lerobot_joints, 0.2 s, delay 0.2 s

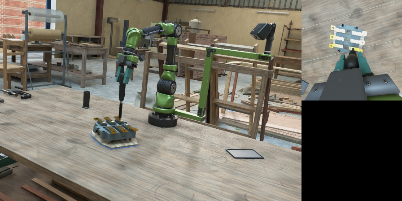R joints 0 -6 -8 109 -20 74 -25, 351 -47 274, 25 -1 -97, -6 -100 0, 35. Camera 1481 820 532, -83 -51 -23, -54 83 10
{"j1.pos": 0.0, "j2.pos": -6.4, "j3.pos": -7.8, "j4.pos": 109.2, "j5.pos": -20.3, "j6.pos": 74.5, "j7.pos": -25.0, "grip.pos": 38}

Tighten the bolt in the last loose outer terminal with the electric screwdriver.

{"j1.pos": 0.0, "j2.pos": -6.7, "j3.pos": -7.8, "j4.pos": 110.1, "j5.pos": -20.0, "j6.pos": 73.7, "j7.pos": -24.7, "grip.pos": 0}
